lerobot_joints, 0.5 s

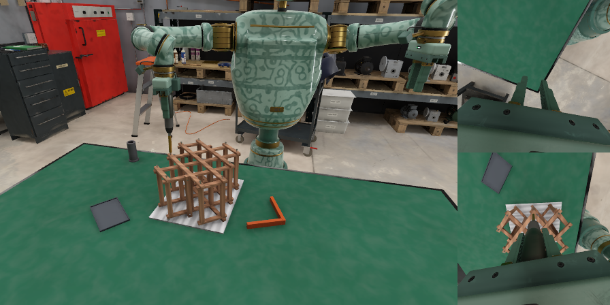R joints 96 78 -93 109 -125 109 -88, 398 -416 332, 0 0 -100, -100 9 0, 34. L joints 110 58 -91 96 145 -127 -8, 465 335 446, 0 0 -100, -100 5 0, 26. Torso joints 418. Base. Camera 1241 -232 628, -88 2 -47, 2 100 2
{"right_j1.pos": 96.4, "right_j2.pos": 78.0, "right_j3.pos": -92.7, "right_j4.pos": 109.5, "right_j5.pos": -124.7, "right_j6.pos": 109.2, "right_j7.pos": -88.5, "right_grip.pos": 31, "left_j1.pos": 110.0, "left_j2.pos": 57.7, "left_j3.pos": -91.0, "left_j4.pos": 95.7, "left_j5.pos": 145.1, "left_j6.pos": -127.1, "left_j7.pos": -8.4, "left_grip.pos": 24, "t1.pos": 418.0, "forward.pos": 0.0, "left.pos": 0.0, "turn_left.pos": 0.0}

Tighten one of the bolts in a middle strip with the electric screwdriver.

{"right_j1.pos": 96.2, "right_j2.pos": 77.9, "right_j3.pos": -92.8, "right_j4.pos": 109.1, "right_j5.pos": -124.8, "right_j6.pos": 108.9, "right_j7.pos": -88.5, "right_grip.pos": 22, "left_j1.pos": 110.0, "left_j2.pos": 57.8, "left_j3.pos": -91.0, "left_j4.pos": 95.8, "left_j5.pos": 145.0, "left_j6.pos": -127.0, "left_j7.pos": -8.4, "left_grip.pos": 24, "t1.pos": 418.0, "forward.pos": 0.1, "left.pos": 0.1, "turn_left.pos": 0.0}
